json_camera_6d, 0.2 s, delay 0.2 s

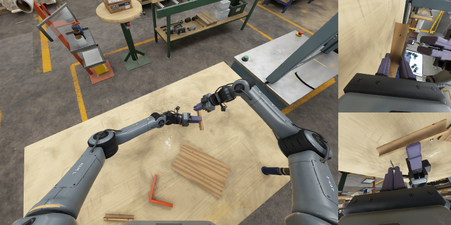R 174 -27 723, -56 31 77, -14 88 -46, 6. L 194 49 747, 97 6 23, 24 -44 -87, 28. Base. Head 0 64. Camera 779, 0 -44 -90
{"right": {"position": [0.174, -0.027, 0.723], "rotation": [0.817, 0.366, 0.445, -0.144, 0.878, -0.457], "gripper": 0.006}, "left": {"position": [0.194, 0.049, 0.747], "rotation": [-0.048, -0.897, 0.439, 0.238, -0.437, -0.868], "gripper": 0.028}, "base": [0.000, 0.000, 0.000], "head": [0.002, 1.118]}

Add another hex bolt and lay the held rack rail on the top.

{"right": {"position": [0.159, -0.017, 0.749], "rotation": [0.826, 0.322, 0.463, -0.091, 0.886, -0.455], "gripper": 0.000}, "left": {"position": [0.195, 0.049, 0.746], "rotation": [-0.048, -0.897, 0.439, 0.237, -0.437, -0.868], "gripper": 0.000}, "base": [0.000, 0.000, 0.000], "head": [0.004, 1.118]}
